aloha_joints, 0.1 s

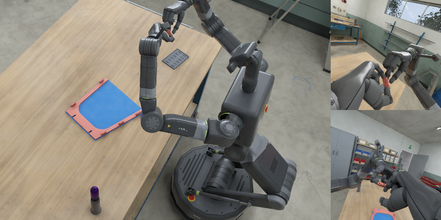R joints 103 25 -35 84 108 -75 13, 463 -18 504, -14 65 -75, 45 71 54, 7, tips 15 31 124, 15 62 125, 7 44 74, -10 40 66, -21 40 60. L joints 105 24 -35 82 107 -82 56, 458 11 508, -45 -73 -52, -84 54 -4, 13, tips 17 -27 106, 17 -67 107, 6 -45 63, -10 -43 56, -22 -42 51. Torso joints 185. Base. Camera 55 1192 1631, 17 -57 -80, -89 -44 12
[1.824, 0.427, -0.612, 1.433, 1.872, -1.439, 0.976, 0.14, 0.017, -0.027, 0.106, 0.017, -0.067, 0.107, 0.006, -0.045, 0.063, -0.010, -0.043, 0.056, -0.022, -0.042, 0.051, 1.804, 0.438, -0.605, 1.470, 1.887, -1.310, 0.220, 0.07, 0.015, 0.031, 0.124, 0.015, 0.062, 0.125, 0.007, 0.044, 0.074, -0.010, 0.040, 0.066, -0.021, 0.040, 0.060, 0.185, 0.000, 0.000, 0.000]

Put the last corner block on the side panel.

[1.826, 0.424, -0.614, 1.433, 1.871, -1.438, 0.978, 0.00, 0.016, -0.033, 0.104, 0.018, -0.061, 0.105, 0.006, -0.045, 0.062, -0.011, -0.043, 0.056, -0.021, -0.042, 0.051, 1.803, 0.441, -0.603, 1.471, 1.889, -1.311, 0.219, 0.08, 0.015, 0.031, 0.124, 0.014, 0.064, 0.125, 0.007, 0.044, 0.074, -0.010, 0.040, 0.066, -0.021, 0.040, 0.059, 0.185, 0.011, 0.053, 0.000]
